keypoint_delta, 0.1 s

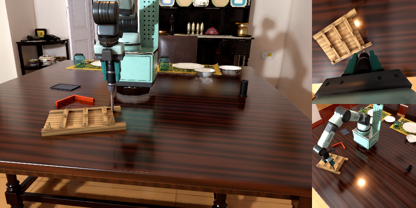R -156 218 924, 1 98 21, 100 1 -7, 34. Camera 429, 0 33 94, 100 -1 0

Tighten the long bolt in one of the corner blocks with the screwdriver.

R494519499509500498490500500
